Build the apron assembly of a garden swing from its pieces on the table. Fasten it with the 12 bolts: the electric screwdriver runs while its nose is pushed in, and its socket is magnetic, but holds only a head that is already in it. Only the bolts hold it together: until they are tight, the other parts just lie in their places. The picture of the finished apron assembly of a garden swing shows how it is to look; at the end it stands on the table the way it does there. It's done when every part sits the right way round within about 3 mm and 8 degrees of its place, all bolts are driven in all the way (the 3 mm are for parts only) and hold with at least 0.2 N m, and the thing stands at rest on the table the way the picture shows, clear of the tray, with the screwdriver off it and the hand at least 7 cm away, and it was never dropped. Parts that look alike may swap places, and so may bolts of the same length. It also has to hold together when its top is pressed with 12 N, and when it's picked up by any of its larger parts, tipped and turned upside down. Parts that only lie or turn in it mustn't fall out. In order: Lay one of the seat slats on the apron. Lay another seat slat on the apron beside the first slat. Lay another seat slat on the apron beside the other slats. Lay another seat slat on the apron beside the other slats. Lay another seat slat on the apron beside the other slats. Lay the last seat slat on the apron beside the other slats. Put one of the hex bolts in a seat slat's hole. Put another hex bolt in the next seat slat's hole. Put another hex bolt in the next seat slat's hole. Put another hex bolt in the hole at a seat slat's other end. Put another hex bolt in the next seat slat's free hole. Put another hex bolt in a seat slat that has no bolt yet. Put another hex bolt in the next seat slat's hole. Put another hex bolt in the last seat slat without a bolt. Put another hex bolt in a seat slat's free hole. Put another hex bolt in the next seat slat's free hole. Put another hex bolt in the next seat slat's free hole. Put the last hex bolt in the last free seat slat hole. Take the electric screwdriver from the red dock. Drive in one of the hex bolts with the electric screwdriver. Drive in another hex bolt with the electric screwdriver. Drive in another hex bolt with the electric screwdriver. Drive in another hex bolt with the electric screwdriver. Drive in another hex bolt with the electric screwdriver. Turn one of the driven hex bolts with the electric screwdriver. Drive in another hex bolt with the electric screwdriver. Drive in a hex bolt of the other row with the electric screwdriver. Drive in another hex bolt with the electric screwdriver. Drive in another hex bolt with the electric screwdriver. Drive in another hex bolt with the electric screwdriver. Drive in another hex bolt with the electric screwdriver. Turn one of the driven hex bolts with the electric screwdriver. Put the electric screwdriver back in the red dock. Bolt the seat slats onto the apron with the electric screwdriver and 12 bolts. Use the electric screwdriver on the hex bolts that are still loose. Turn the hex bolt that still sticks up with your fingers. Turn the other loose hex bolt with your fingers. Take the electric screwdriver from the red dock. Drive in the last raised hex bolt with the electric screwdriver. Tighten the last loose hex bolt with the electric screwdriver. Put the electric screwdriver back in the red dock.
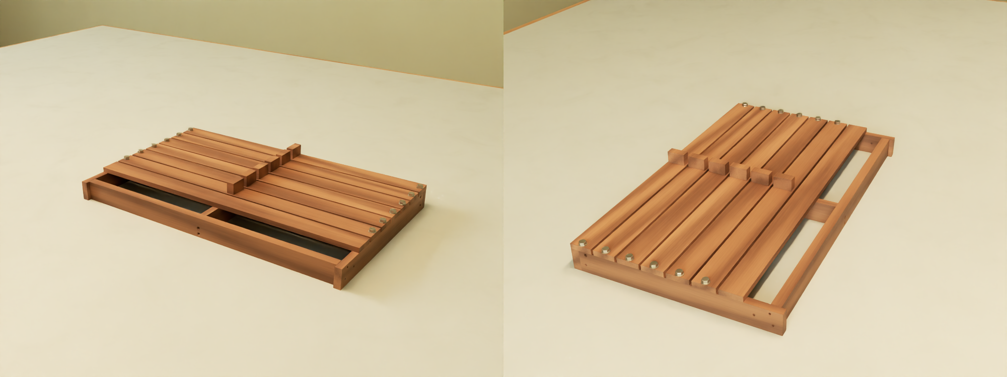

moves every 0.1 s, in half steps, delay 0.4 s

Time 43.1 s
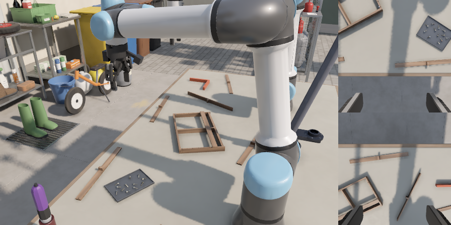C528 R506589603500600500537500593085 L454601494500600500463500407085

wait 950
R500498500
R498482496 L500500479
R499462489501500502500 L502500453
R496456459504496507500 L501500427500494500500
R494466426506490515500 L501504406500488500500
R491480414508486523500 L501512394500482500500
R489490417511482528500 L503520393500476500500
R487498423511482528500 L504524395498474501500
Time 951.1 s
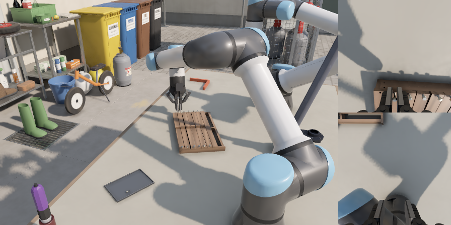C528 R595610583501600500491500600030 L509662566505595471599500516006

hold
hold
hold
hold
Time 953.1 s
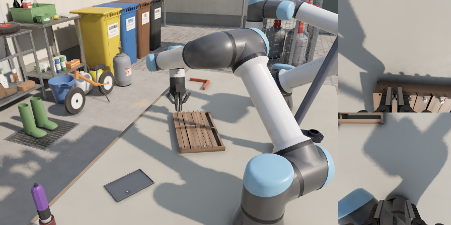C528 R595610583501600500491500600030 L510663566505595471599500516006

hold
hold
hold
hold
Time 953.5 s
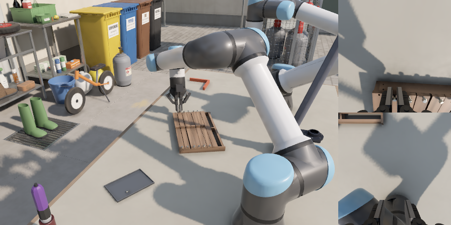C528 R595610583501600500491500600030 L510663566505596471599500516006

hold
hold
hold
hold
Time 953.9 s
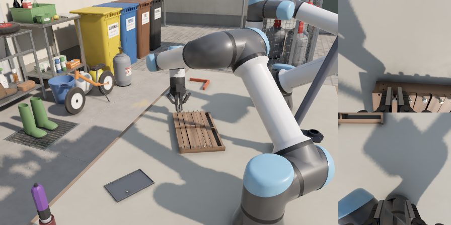C528 R595610583501600500491500600030 L510663566505596471599500516006

hold
hold
L499500498498500501504
hold
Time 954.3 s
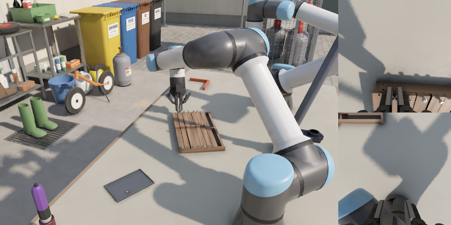C528 R595610583501600500491500600030 L510663566505596471599500516006

L500500500500500500500
hold
hold
hold
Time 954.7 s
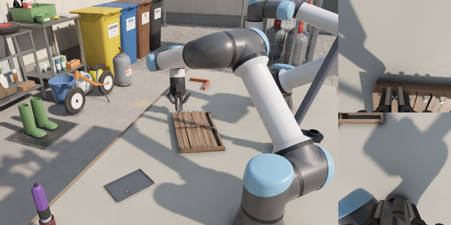C528 R595610583501600500491500600030 L510663566504595470599501516010

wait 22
L500498500
L498478496
L497456490
L484448463504504500500
L471458431507508501500
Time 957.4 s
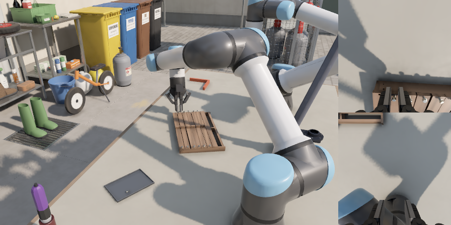C528 R595610583501600500491500600030 L510663566505595470599500516010

L466470414514514501500
L472482411522522502512
L471486409526526502500
L467488411525526500500
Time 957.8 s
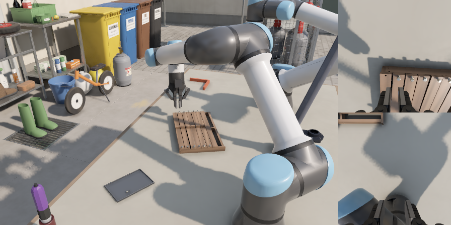C528 R595610583501600499491501600030 L506654558504596473599500514010

L465488407524526498500
L467490406526526497500
L469494414526526497500
L466498418525526495500
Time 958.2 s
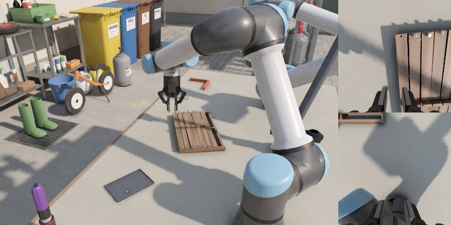C528 R595610583500600499492501600030 L499650539500600490600500496022

L466502416524526494500
L467502415523526492500
L469504410522528490500
L469504410524526489500
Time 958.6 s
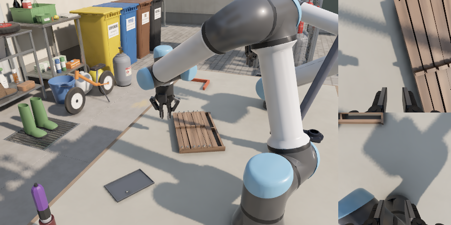C528 R595610583501600499491501600030 L492649519502599510597500476022

L471502409523526488500
L472500411520526487500
L473500412519526485500
L470502412519528485500
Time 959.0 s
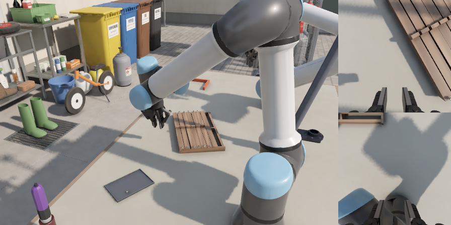C528 R595610583500600499491501600030 L485650500513595527590500457022

L470502412518528483500
L470506412517528481500
L472508411516528480500
L472508411515528478500
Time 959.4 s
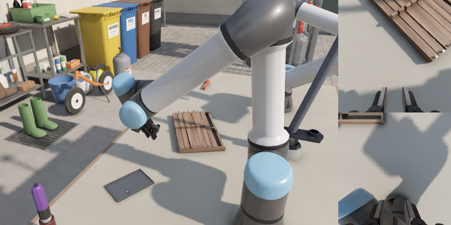C528 R595610583500600499491501600030 L479650480528588538580501440022

L472506411515528478500
L469506410514528476500
L467510411513528477500
L464518410510528476500
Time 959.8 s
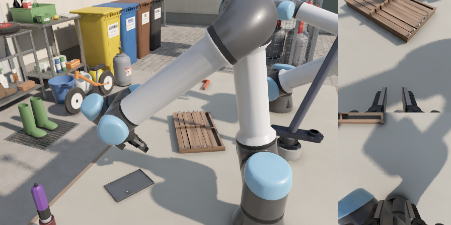C528 R595610583500600500491501600030 L473651461547577542566501425022

L467528415507522480500
L472538424504516486500
L484546450502510492500
L494548476
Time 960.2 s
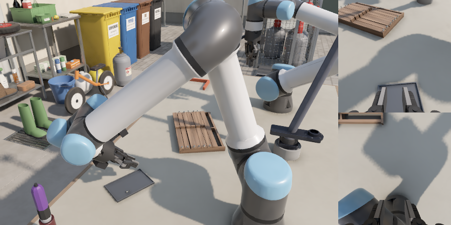C528 R595610583500600500491501600030 L465653442566564539551501414022

L500532496
L500512500
hold
hold
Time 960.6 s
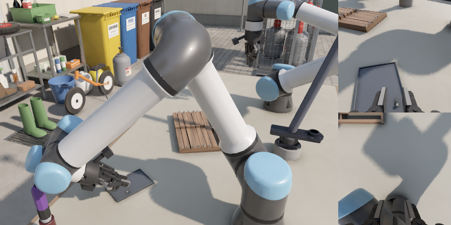C528 R595610583500600500492500600030 L462662430572558537545501411022

hold
hold
hold
hold
hold
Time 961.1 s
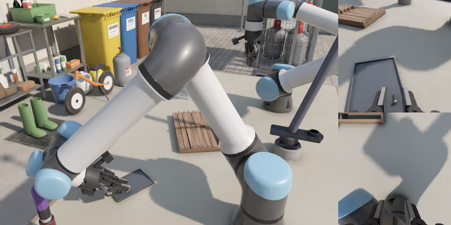C528 R595610583501600500491500600030 L462664430573559536544500410022

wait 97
L500502500500500500487
L500508500
L502512499500498500500
L502512499
L502510499500498500500
L500508500
L498504501
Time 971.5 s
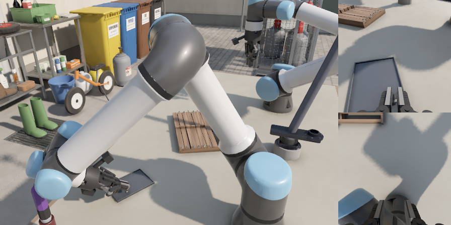C528 R595610583501600500491500600030 L462665430573559536544500410009

L497502504
L497502506
L497504506
L497502506
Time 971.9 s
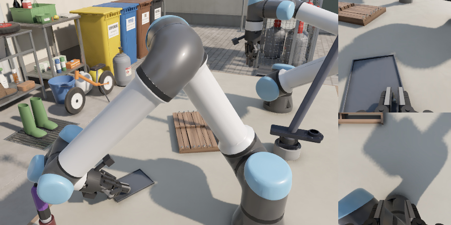C528 R595610583501600500491500600030 L462667430572558537545500411009

hold
L500500500
hold
hold
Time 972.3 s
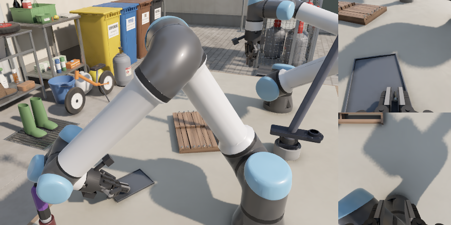C528 R595610583501600500491500600030 L461667431572559537545500411009

hold
hold
hold
hold
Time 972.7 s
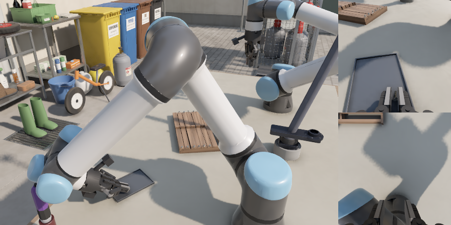C528 R595610583501600500491500600030 L461667431572559537545500411009

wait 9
L500502500500508500500
L501504502500522500500
L502504504500526500500
L501502502
L500504500
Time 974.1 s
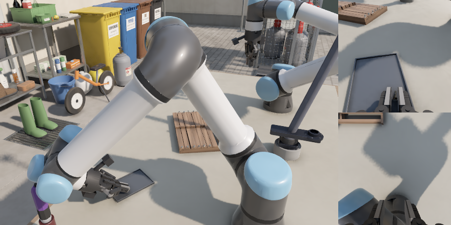C528 R595610583501600500492500600030 L461668431573559535543500410009

hold
L500504500499500498491
hold
L503506501
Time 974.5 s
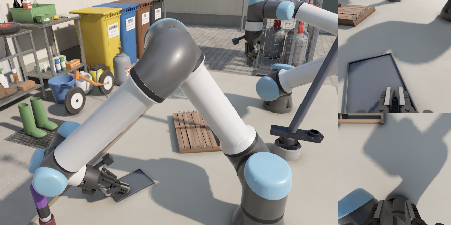C528 R595610583501600500491500600030 L461668432576559527533500406009

L503506501500500500500
hold
hold
hold
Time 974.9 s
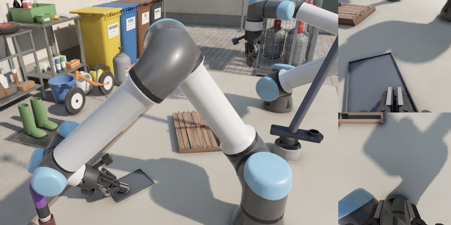C528 R595610583501600500491500600030 L461668432577559526533500405005

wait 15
L503506501500500500514
L503506501500500500505
hold
hold
hold
L503500501
